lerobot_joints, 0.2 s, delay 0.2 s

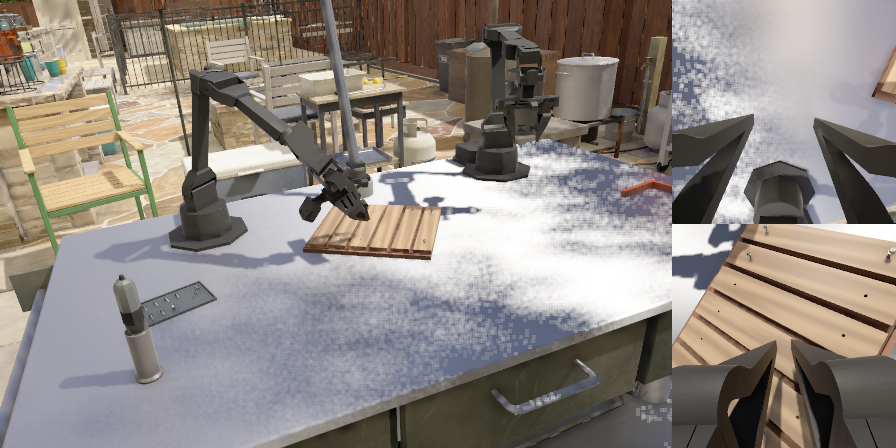R joints 41 15 110 44 49 -71, 311 -110 65, -18 54 -82, 97 -3 -23, 13. L joints 24 -16 113 0 78 -1, 326 351 191, 8 -4 -100, -42 -91 0, 54. Camera 1384 -551 574, -86 29 -41, 35 93 -8
{"right_j1.pos": 40.9, "right_j2.pos": 14.7, "right_j3.pos": 110.0, "right_j4.pos": 43.8, "right_j5.pos": 49.5, "right_j6.pos": -70.9, "right_grip.pos": 20, "left_j1.pos": 24.2, "left_j2.pos": -15.8, "left_j3.pos": 113.2, "left_j4.pos": 0.0, "left_j5.pos": 77.5, "left_j6.pos": -0.8, "left_grip.pos": 82}

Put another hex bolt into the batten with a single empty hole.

{"right_j1.pos": 31.0, "right_j2.pos": 11.8, "right_j3.pos": 111.0, "right_j4.pos": 31.5, "right_j5.pos": 58.5, "right_j6.pos": -58.7, "right_grip.pos": 20, "left_j1.pos": 24.2, "left_j2.pos": -15.8, "left_j3.pos": 113.2, "left_j4.pos": 0.0, "left_j5.pos": 77.5, "left_j6.pos": -0.8, "left_grip.pos": 82}
